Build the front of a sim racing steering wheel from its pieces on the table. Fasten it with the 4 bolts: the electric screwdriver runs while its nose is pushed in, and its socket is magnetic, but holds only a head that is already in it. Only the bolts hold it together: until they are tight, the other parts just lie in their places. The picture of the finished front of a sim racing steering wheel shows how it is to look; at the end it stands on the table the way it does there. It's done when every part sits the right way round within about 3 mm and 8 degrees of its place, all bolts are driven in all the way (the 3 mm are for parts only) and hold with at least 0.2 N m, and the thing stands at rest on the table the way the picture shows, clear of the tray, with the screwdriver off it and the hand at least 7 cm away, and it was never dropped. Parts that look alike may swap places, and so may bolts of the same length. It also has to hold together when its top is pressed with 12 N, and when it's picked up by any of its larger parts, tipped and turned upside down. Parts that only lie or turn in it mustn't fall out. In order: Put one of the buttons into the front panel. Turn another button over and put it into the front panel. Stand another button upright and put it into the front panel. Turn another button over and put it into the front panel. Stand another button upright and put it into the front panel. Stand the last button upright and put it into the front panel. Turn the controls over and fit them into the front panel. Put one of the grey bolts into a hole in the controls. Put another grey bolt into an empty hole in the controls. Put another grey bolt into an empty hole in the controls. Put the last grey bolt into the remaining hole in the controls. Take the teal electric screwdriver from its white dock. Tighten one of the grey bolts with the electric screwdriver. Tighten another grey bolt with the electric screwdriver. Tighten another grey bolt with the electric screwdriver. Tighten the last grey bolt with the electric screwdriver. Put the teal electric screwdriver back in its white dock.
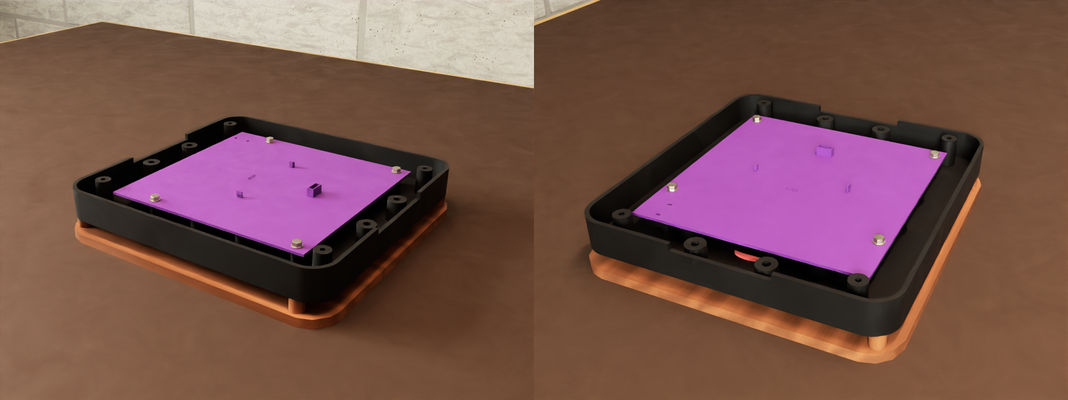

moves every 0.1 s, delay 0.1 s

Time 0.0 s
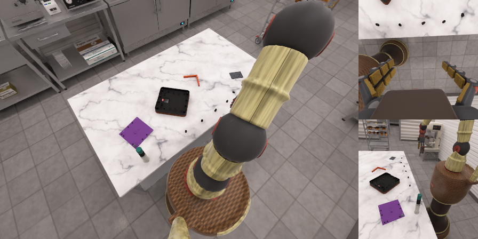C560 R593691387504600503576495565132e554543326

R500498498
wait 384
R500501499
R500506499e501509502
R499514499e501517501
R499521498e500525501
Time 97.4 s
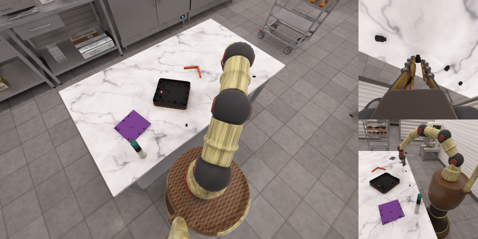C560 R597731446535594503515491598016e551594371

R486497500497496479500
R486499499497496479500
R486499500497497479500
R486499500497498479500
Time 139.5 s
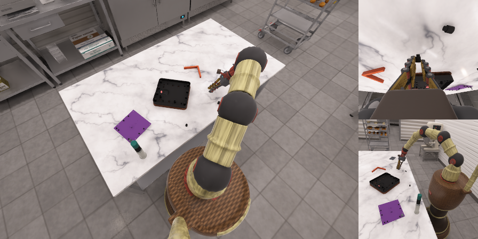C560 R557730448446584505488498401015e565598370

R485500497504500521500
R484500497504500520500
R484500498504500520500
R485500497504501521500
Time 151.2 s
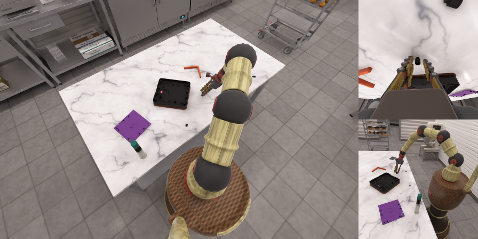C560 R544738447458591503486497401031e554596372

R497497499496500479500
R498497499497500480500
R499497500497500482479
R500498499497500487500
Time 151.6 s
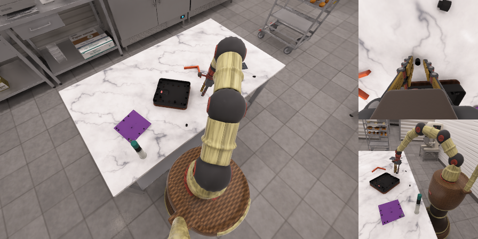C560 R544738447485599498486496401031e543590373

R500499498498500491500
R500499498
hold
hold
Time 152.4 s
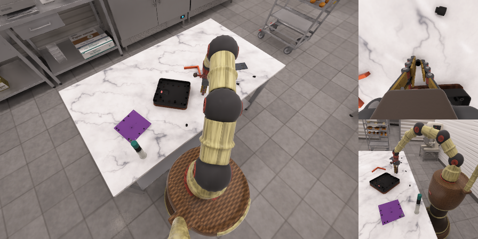C560 R544738447499600495485495401015e538590374

hold
R500498499
hold
hold
R500498499500500500504
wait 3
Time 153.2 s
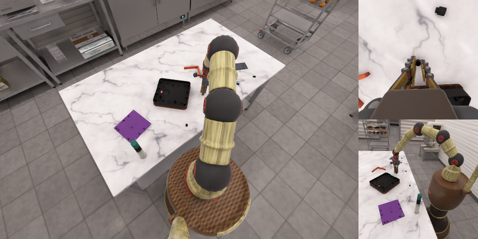C560 R544738447499600495485495401014e538590374

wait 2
R499497499
R499495499
R499491499
R500485500
R497479501
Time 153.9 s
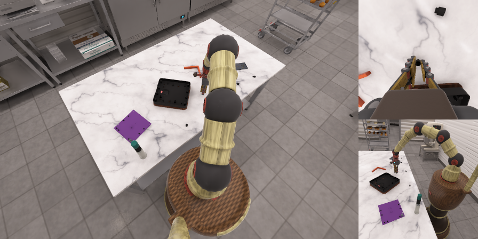C560 R544737447499600495485495401014e538589374

R492475503
R482473505
R471471509
R461473512
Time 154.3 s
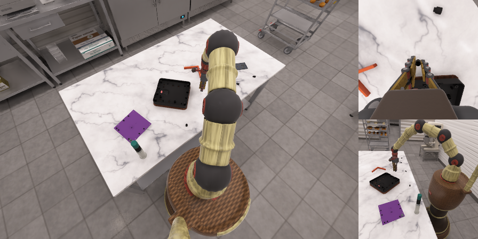C560 R541729448499600495485495401014e535584372

R455476514500499500500
R452482516
R450490517
R450497518
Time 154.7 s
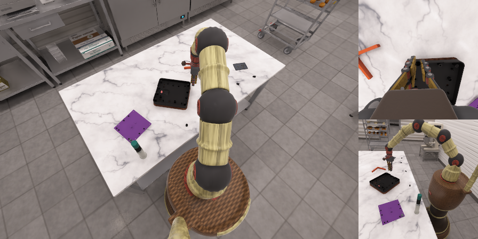C560 R521719455499600495486495401014e526582372

R451502518
R455507516
R462515512
R472521506
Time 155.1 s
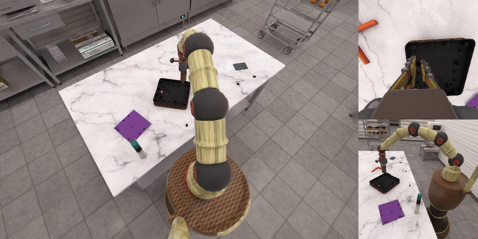C560 R505720462499600495486494401014e516589376

R484523503
R493518502
R499511500
R500505498
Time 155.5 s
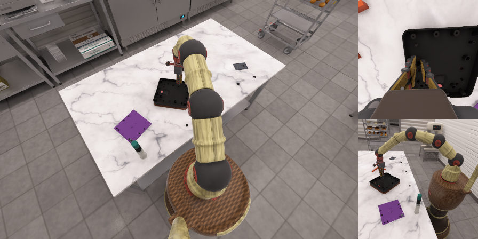C560 R497730464499600495486495401014e512597378

hold
hold
R500498499500499500500
hold
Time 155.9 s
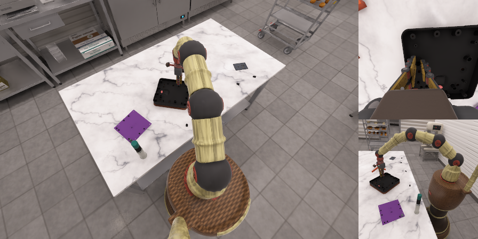C560 R496731464499600495486495401014e512598379

hold
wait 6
R500498498
R500499497
R499500497
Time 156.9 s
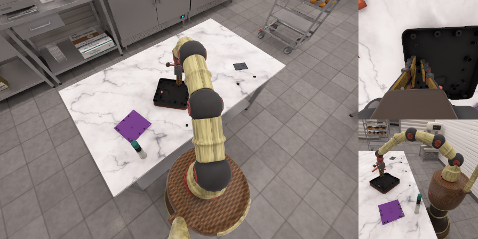C560 R497732464499600495487495401014e512598379

R499500498
R500500498
R500500498
R501500497
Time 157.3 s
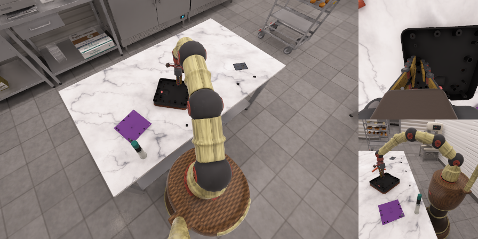C560 R496732464499600495487495401014e512599379

R501500498
R501500499
R500500500
hold
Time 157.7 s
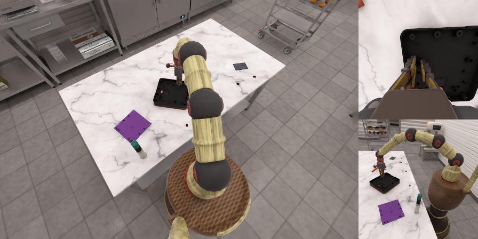C560 R497733464499600495487495401014e512599379

R499499499
R498500499
R498500498
hold
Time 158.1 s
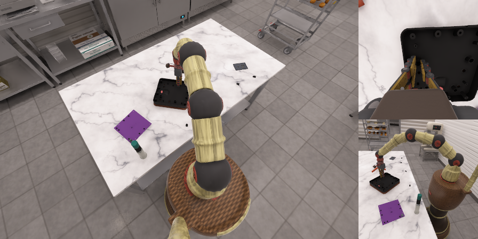C560 R496733464499600495487495401014e512600380

R500498497
R501498497
R502499498
hold
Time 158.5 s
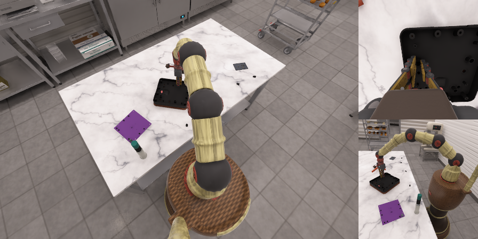C560 R496734464499600495487495401014e512599379

R501500499
hold
R500500499
hold
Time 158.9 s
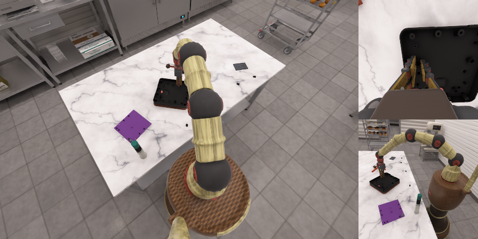C560 R497734464498600495487495401014e512600380

hold
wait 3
R500498498501500499514
R500498498501500499507
R500498499500500500500
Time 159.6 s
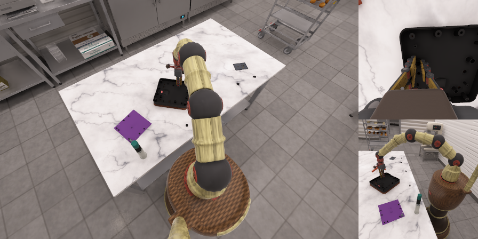C560 R496735464499600495487495401014e512600380

hold
hold
hold
hold
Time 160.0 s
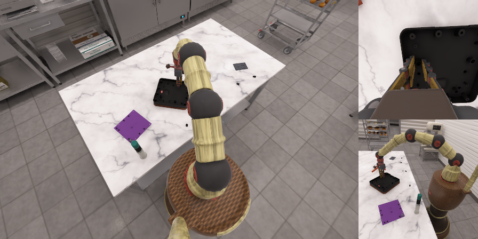C560 R496735464499600495487495401022e512600380

hold
R500498498
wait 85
R500497498500500500509
R500495498
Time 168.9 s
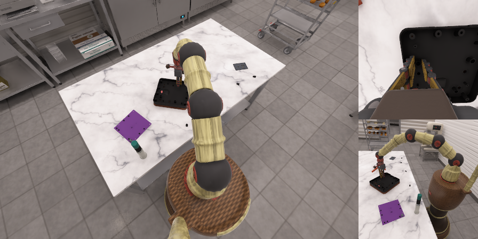C560 R496735464499600495487495401022e512600380

R500491499
R500485499
R502479498501499500500
R509474494501495499500
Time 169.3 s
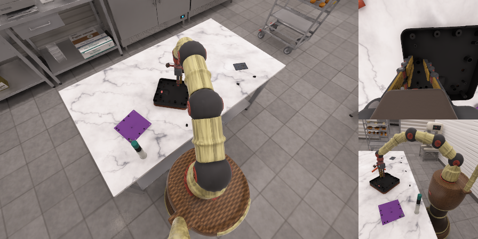C560 R496731464499600495487495401031e512599379

R517473489501490499500
R527474485502485499500
R535477481502482499500
R540481477502480499500
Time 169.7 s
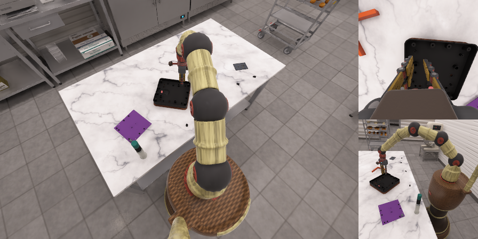C560 R505722459500600498502498400031e515588375

R542485474502480498500
R542489474502479497500
R543491474502479497500
R545495473501480497500
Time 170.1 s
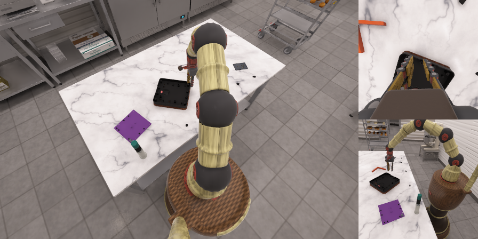C560 R521717450503600502531501405031e523576368

R547497472501480497500
R547500471501480497500
R546501472502479497500
R545504473501479496500
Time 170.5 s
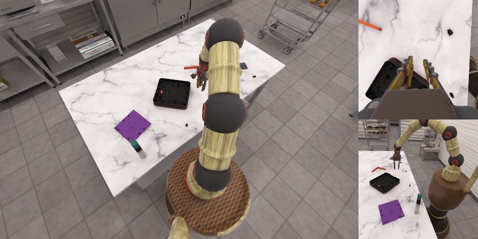C560 R540717439505600505556501417031e532569361

R544507475501480496500
R542510476501480496500
R540513477502480496500
R538518478502480495500
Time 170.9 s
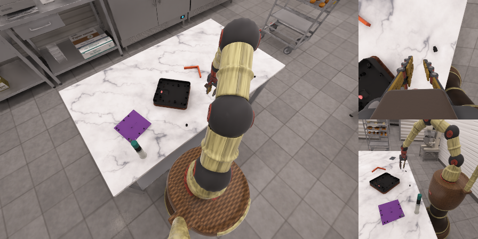C560 R558720429508599509577500437031e542567357

R536523479501481495500
R529525482500484496500
R520524487501488497500
R510518493501493498500
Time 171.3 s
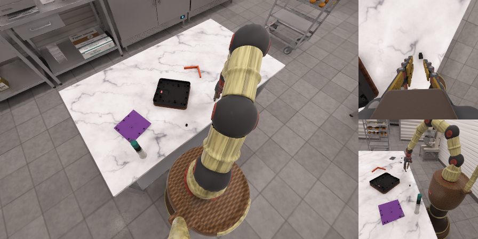C560 R571730422510599513590496457031e550571357

R504511496
hold
hold
hold
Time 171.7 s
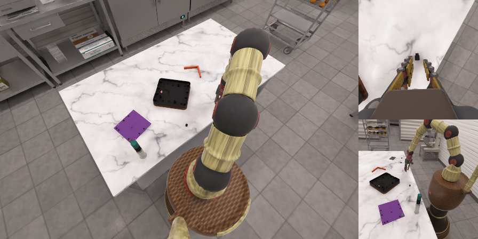C560 R573735421511598514592496461031e552574358

hold
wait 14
R500499499
R499500500
R499502500
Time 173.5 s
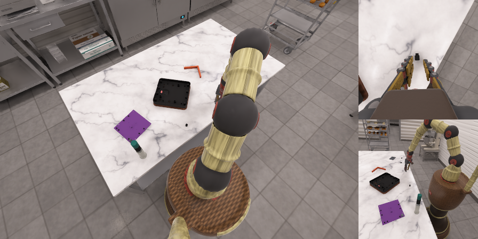C560 R573735421511598514592495461031e552574358

R499505501
R499509501500501500500
R498510500
R498509499500501500479
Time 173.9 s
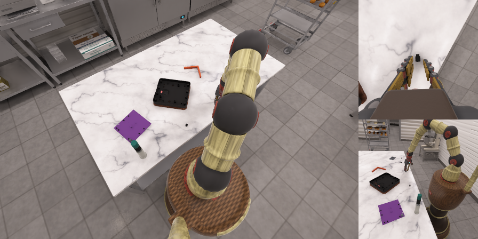C560 R573738421511598514592495461031e553577360

R498506499
R499504498
hold
hold
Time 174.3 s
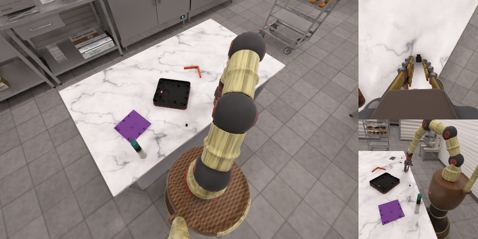C560 R572741422511598514592496460024e553579361

hold
hold
hold
hold
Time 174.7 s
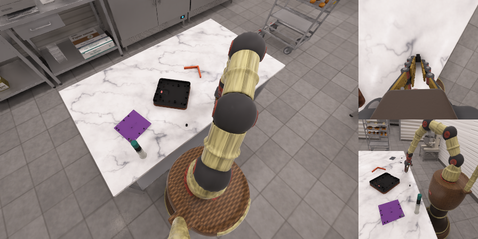C560 R572741422510599514591496460016e553579362

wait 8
R500498499
R500495499
R499491499498501500500
R497486498495503502500
